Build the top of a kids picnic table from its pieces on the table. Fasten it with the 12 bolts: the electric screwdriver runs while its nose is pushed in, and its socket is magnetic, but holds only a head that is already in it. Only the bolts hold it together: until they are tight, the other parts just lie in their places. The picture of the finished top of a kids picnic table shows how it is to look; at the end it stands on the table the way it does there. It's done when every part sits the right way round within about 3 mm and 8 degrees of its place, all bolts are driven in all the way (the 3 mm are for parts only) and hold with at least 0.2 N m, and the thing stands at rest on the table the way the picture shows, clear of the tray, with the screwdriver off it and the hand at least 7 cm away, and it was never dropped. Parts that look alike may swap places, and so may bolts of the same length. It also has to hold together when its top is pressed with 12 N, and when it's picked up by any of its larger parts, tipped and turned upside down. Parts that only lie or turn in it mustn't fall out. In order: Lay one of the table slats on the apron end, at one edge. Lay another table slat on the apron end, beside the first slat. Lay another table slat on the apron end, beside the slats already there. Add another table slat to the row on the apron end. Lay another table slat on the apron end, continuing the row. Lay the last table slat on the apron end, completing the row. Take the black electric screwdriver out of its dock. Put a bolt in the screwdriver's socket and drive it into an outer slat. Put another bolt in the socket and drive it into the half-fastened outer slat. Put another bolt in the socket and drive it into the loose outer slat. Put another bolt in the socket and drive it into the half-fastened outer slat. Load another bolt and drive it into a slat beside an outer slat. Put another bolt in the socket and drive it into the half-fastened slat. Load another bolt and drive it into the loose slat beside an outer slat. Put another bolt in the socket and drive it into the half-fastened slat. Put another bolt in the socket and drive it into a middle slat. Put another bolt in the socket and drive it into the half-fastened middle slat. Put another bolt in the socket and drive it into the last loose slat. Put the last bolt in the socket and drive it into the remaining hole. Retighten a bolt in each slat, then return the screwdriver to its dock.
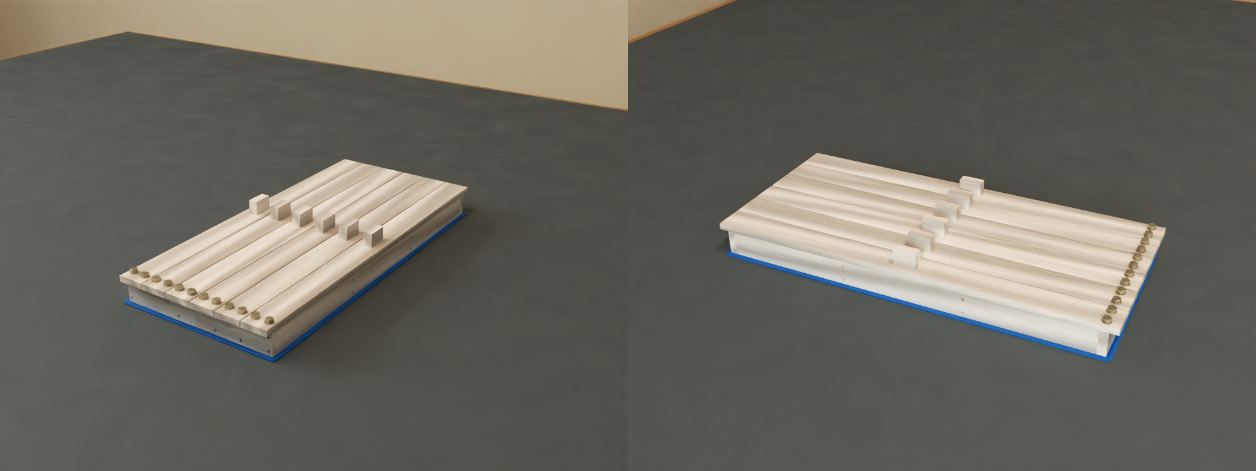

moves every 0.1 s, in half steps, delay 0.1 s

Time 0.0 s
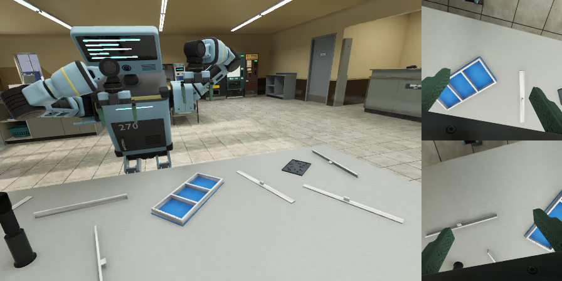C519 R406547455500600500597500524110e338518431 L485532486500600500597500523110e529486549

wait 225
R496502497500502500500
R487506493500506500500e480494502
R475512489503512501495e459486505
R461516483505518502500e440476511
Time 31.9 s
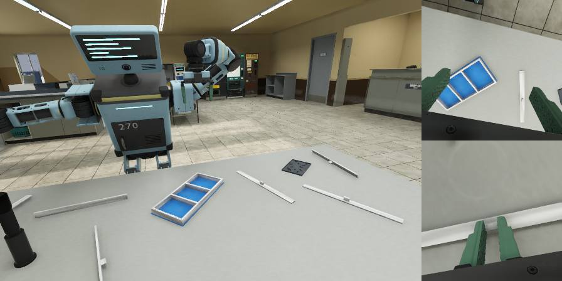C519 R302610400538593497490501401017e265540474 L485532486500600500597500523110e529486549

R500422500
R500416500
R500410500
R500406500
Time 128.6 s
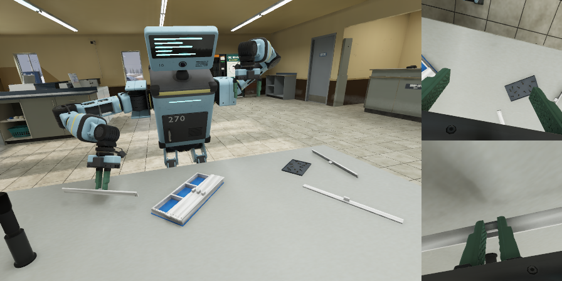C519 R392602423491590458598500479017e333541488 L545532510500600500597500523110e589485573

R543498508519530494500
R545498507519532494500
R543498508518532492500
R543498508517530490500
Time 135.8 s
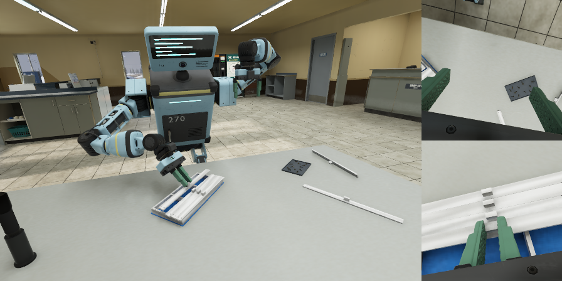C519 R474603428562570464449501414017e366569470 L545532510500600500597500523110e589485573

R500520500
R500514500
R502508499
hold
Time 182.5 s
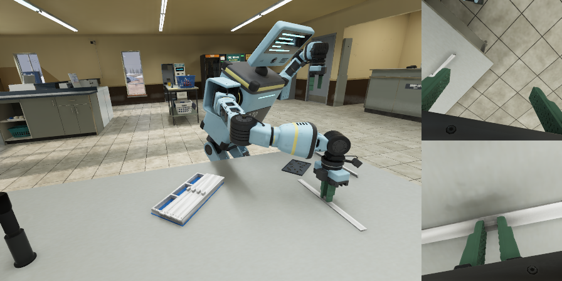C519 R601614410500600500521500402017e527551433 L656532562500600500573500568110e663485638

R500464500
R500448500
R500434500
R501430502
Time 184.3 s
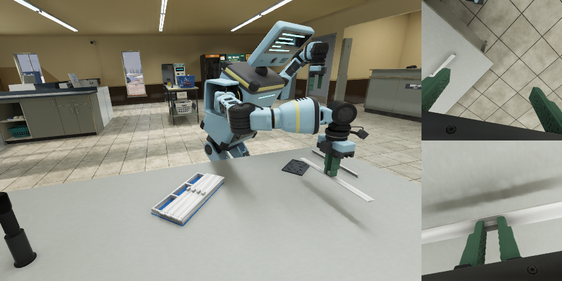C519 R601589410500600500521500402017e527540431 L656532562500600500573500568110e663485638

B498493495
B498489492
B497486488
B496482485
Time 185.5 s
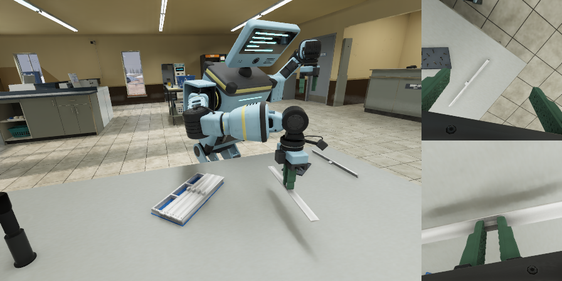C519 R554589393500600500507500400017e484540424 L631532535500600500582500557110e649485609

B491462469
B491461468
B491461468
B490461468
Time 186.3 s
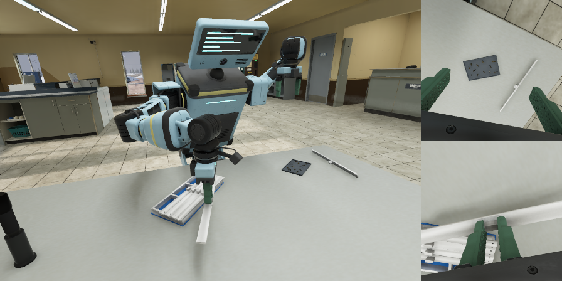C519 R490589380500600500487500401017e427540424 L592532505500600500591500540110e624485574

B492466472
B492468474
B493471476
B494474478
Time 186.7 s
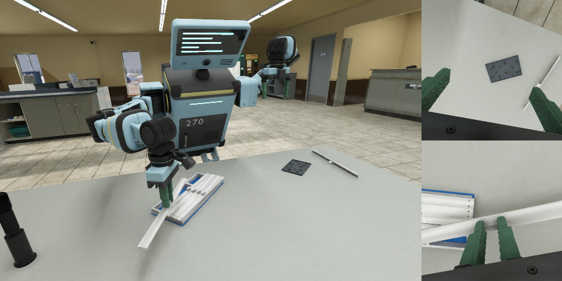C519 R461589378500600500479500402017e402540427 L573532494500600500595500533110e611485561

B495476480
B495479483
B496483485
B497486488
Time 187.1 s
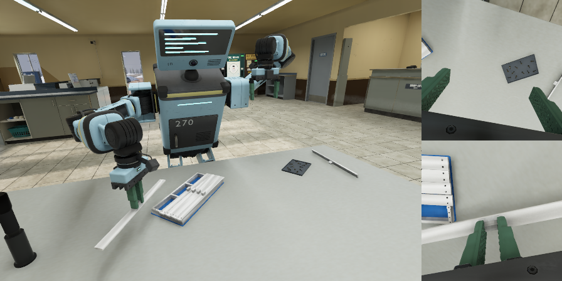C519 R440589378500600500473500404017e384540431 L559532487500600500596500527110e601485552

B498490491
B499493495
B499496497
hold
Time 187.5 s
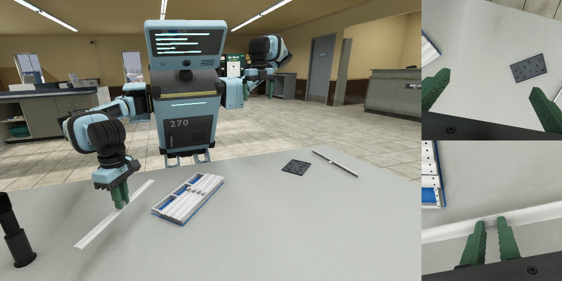C519 R430589379500600500471500404017e376540433 L552532484500600500597500524110e596485547

hold
hold
hold
hold
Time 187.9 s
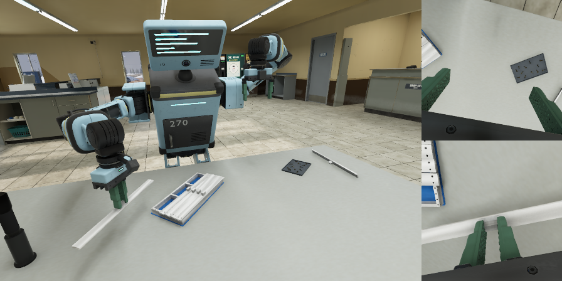C519 R430589379500600500470500404017e375540434 L552532484500600500597500524110e596485547

hold
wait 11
R501500502500498500500
R505500504500492500500
R508502509500482500500
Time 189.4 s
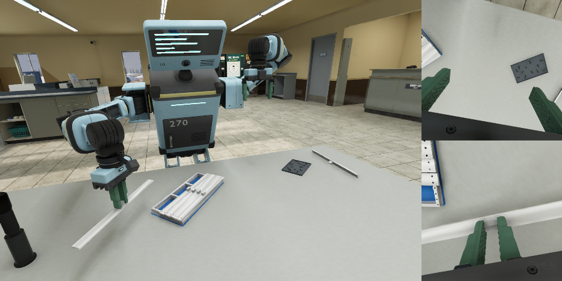C519 R430589379500600500471500404017e375540434 L552532484500600500597500524110e596485547

R512502516500474500500
R514502520500470500500
R515502522500466500500
R517504522500464500500
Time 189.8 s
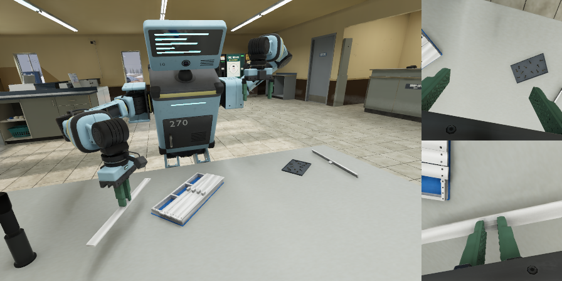C519 R432589382500600500488500401017e375541434 L552532484500600500597500524110e596485547

R517504522502464499500
R517504522502464499500
R517504522500464500500
R517504522500464500500
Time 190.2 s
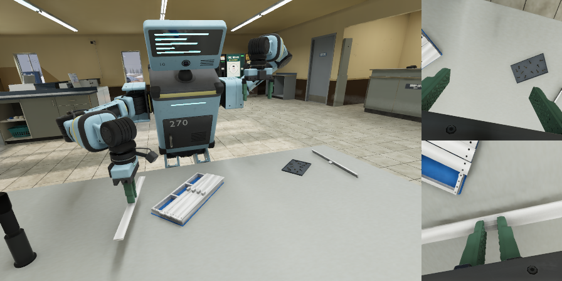C519 R436590387500600500515500401017e374541434 L552532484500600500597500524110e596485547

R517502522500464500500
R517502522500464500500
R517504522500464500500
R515504523500464500500
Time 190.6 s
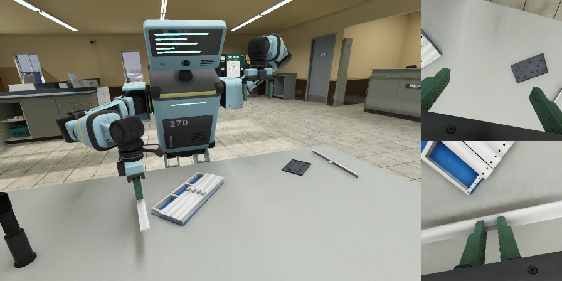C519 R439590392500600500542500409017e375542434 L552532484500600500597500524110e596485547

R515502523500464500500
R517502522500464500500
R517504522502464499500
R517504522502464499500
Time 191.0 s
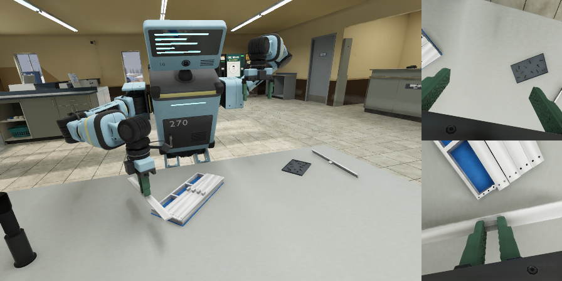C519 R443591397500600500565500424017e375542434 L552532484500600500597500524110e596485547

R516502521500464500500
R517502522500464500500
R515504523500464500500
R515504523500464500500
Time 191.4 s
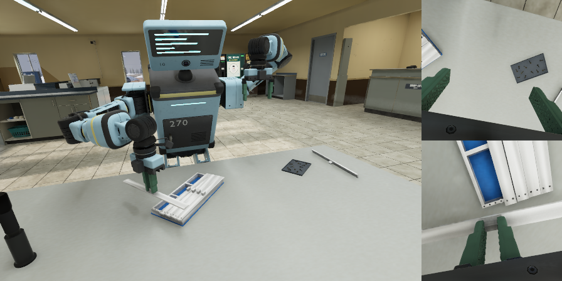C519 R447592402501600500583500444017e376543434 L552532484500600500597500524110e596485547

R517504522500464500500
R520504523500464500500
R518504524500464500500e509494495
R515502523500464500500
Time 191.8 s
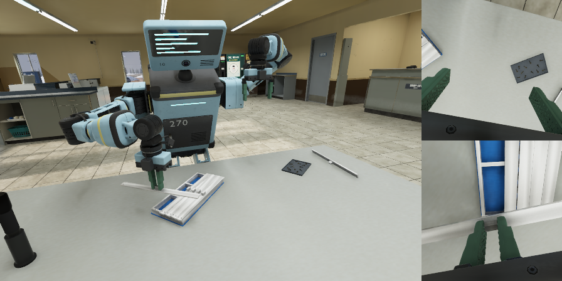C519 R450593407501600500595500469017e378543433 L552532484500600500597500524110e596485547

R515502523500464500500
R517502522500464500500
R517504522500464500500
R517504522500464500500
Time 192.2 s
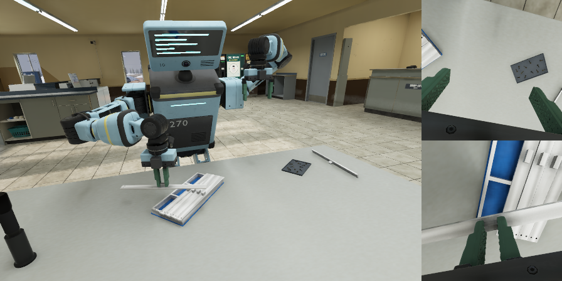C519 R454593412500600500600500496017e379543432 L552532484500600500597500524110e596485547

R517504522500466500500
R517502522500464500500
R515502522501464502500
R515504522501464502500
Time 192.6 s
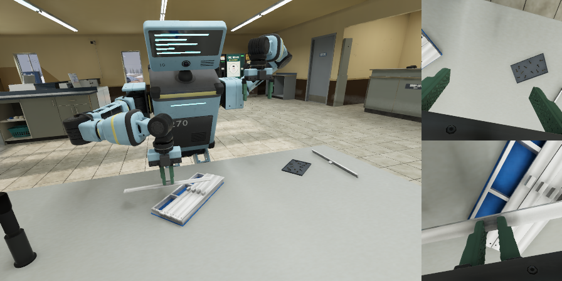C519 R457594417501600500597499523017e382543432 L552532484500600500597500524110e596485547

R517504522500464500500
R517504522500464500500
R515504523500464500500
R515504523500464500500
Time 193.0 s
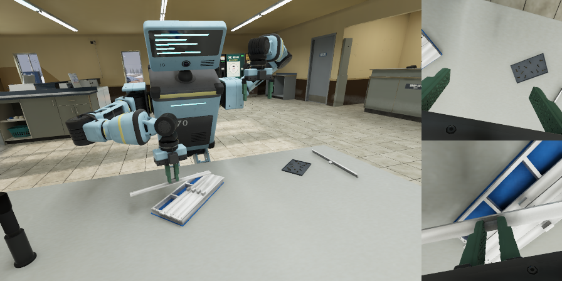C519 R461595422500600501587500549017e385544431 L552532484500600500597500524110e596485547

R517502522502464499500
R517502522502464499500
R517502522500464500500
R516508521500466500500
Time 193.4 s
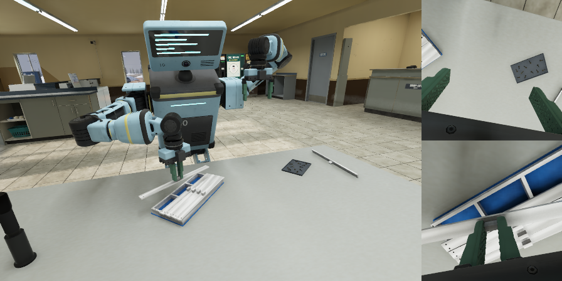C519 R464596427500600501571499571017e388544430 L552532484500600500597500524110e596485547

R516520521500468500500
R512530516500476500500
R505530509500486500500
R502522503
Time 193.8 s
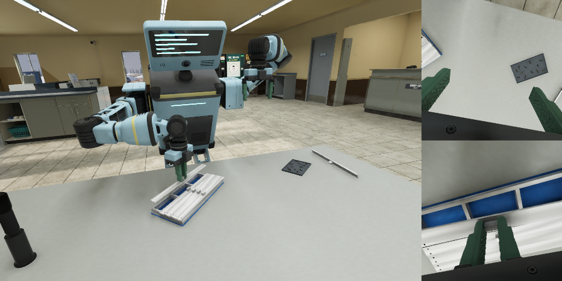C519 R468599431500600501553499585017e391546430 L552532484500600500597500524110e596485547

R500510500
hold
hold
hold
hold
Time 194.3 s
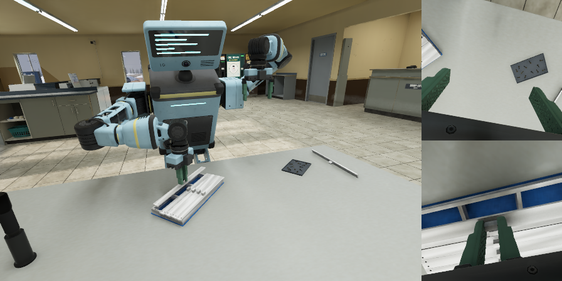C519 R468602431500600501551499586017e391548430 L552532484500600500597500524110e596485547

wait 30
R500502500
R499510503499498498500
R497518504
R499522503500498500500
R499520503
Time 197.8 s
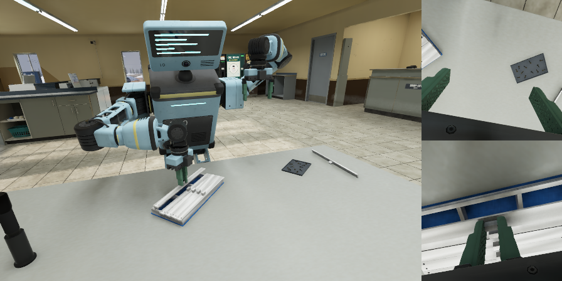C519 R467604432500600501550499586017e390549430 L552532484500600500597500524110e596485547

R501514502
R500510500
R502506499
R502504499
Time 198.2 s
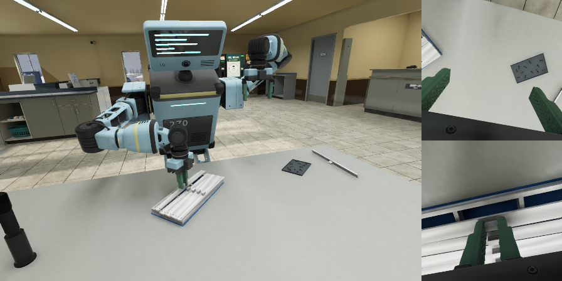C519 R468608432500600501550499587017e390551431 L552532484500600500597500524110e596485547

hold
R503502501
hold
hold
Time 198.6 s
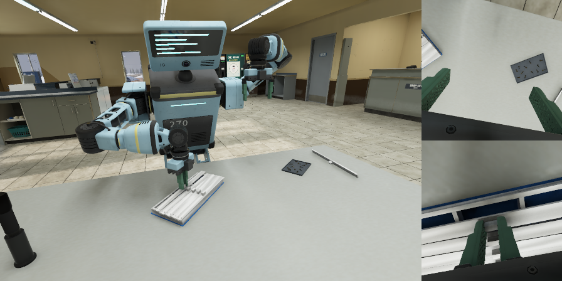C519 R468608432500600501550499587017e391551431 L552532484500600500597500524110e596485547

hold
hold
hold
hold
hold
hold
hold
hold
hold
hold
hold
hold
hold
hold
hold
hold
R500502500
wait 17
R500502500
R499502498
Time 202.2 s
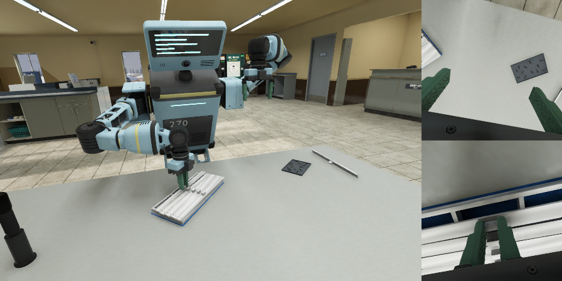C519 R468609432500600501550499587017e391551431 L552532484500600500597500524110e596485547

R499502498
hold
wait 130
R500500500500500500517
hold
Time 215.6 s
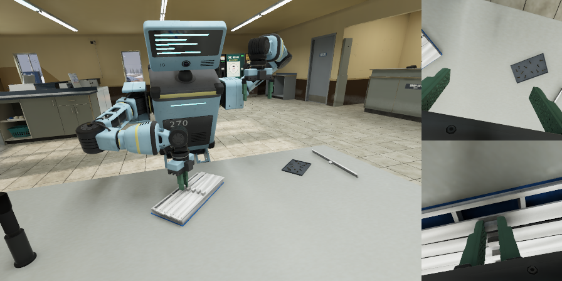C519 R468609432500600501550499587017e391551431 L552532484500600500597500524110e596485547

hold
hold
R500498500 L503502501
R500490500e497488499 L509506500500496500500
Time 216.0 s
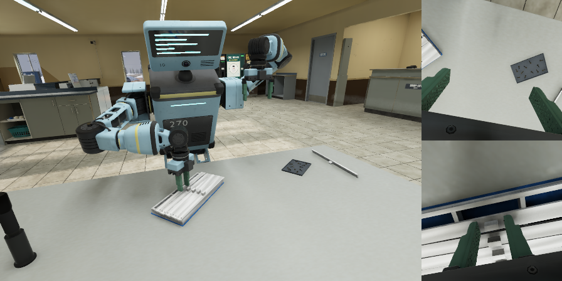C519 R468609432500600501550499587034e391551431 L552532484500600500597500524110e596485547

R500478500 L521514500500490500494
R500462500 L534526499500484500500
R501454502 L548536500500478500493
R500462500 L563544501500472500500
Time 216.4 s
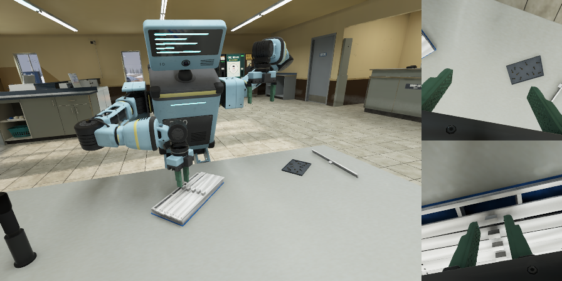C519 R468603432500600501550499587034e391548430 L558536484500600500595500532098e598488548

R502476499 L573550500500466500494
L577554498500464500500
R500498500 L577556498501464497493
L575556499501466497500
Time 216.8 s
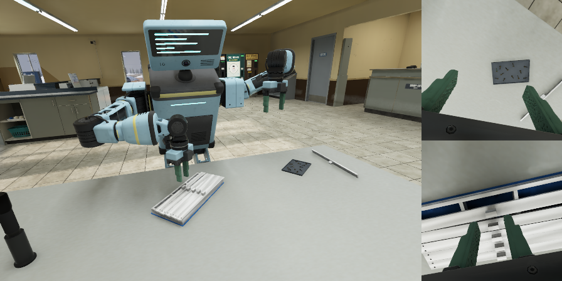C519 R468599432500600501550499587034e391545430 L573547484499600500584501555085e605503553

L575554499499466498493
L577554498500464500500
L580556499500464500493
L576554501501464497500
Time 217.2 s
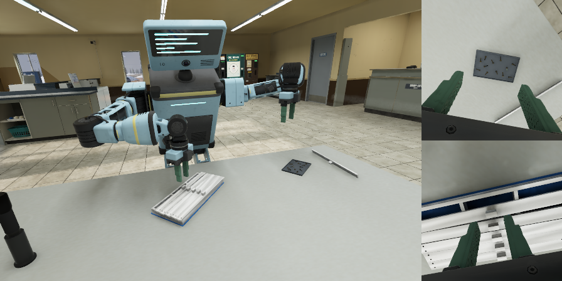C519 R468599432500600501550499587034e391545430 L590559484499600500566501575071e609523555

L576556501501464497493e497586504
L576556501501464497500e494546515
L579556501502464499494e494524517
L581554500499464498500
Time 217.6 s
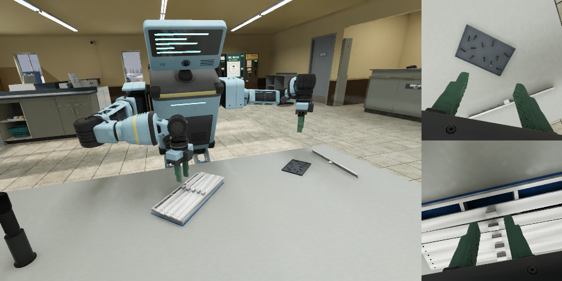C519 R468599432500600501550499587034e391545430 L606571484499600500544500590057e609542556

L581554500499464498493
L579558501500464500500
L579554501501464497493e502494503
L580554499501464497500
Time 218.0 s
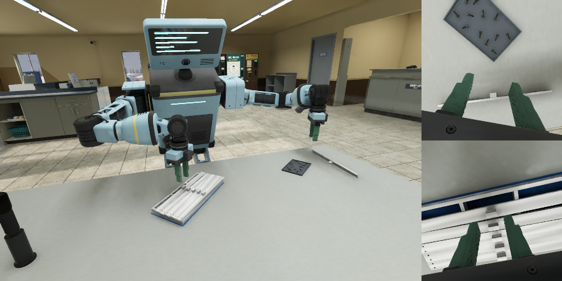C519 R468599432500600501550499587034e391545430 L623583484499600500519500598044e608546557

L577552498499466498494
L570552497499470498500
L561552498499474498500
L550552499499478498500e506408467
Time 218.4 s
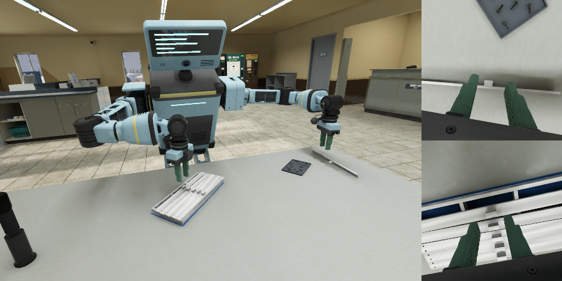C519 R468599432500600501550499587034e391545430 L638595484499600500495500600037e610539556

L538556499499482498500
L521550497
L509532495497496499503
L503516496
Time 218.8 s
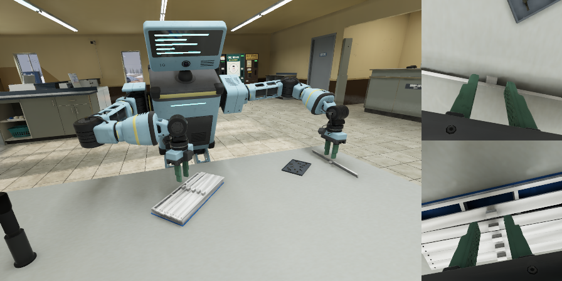C519 R468599432500600501550499587034e391546430 L644606484499600500484500599037e610525548

L501504497499500498496
hold
hold
hold
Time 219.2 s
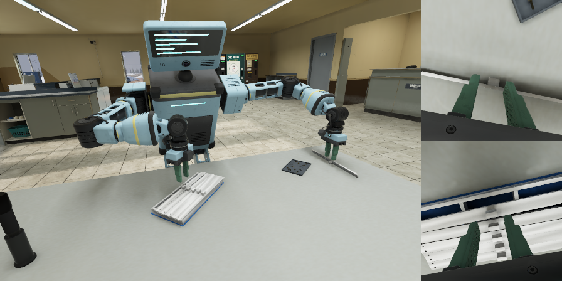C519 R468599432500600501550499587034e391546430 L645607483500600500484500599034e611525547

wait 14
L500502500
L499510503
L498520505
L498528508
L497528506
